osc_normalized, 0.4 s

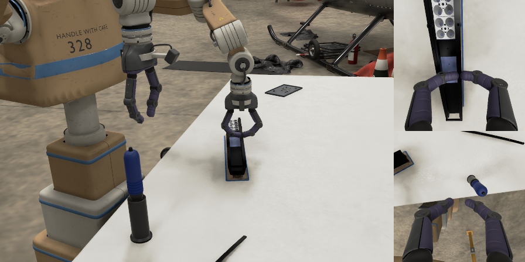R 430 -240 263, -1 1 -100, 2 -100 -1, 22, tips 0 -19 146, 0 19 146. L 467 160 57, -4 8 -100, 89 46 0, 1, tips 0 9 130, 0 -9 130. Base. Camera 956 -930 558, -47 80 -37, 87 49 -6

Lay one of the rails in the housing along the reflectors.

[0.000, 0.000, 0.000, 0.000, 0.000, 0.000, 0.66, 0.000, 0.000, 0.000, 0.000, 0.000, 0.000, 0.000, 0.000, 0.000, 0.000, 0.000, 0.000, 0.86, 0.000, 0.034, 0.002, 0.000, -0.047, 0.008, 0.000, 0.000, 0.000]
